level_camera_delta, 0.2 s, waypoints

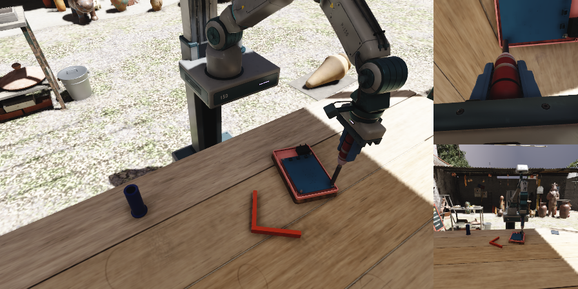R 334 507 494, 0 100 0, -21 0 98, 30. Base. Camera 688, -1 69 72, 100 2 0

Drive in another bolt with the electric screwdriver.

R505502501500500500470
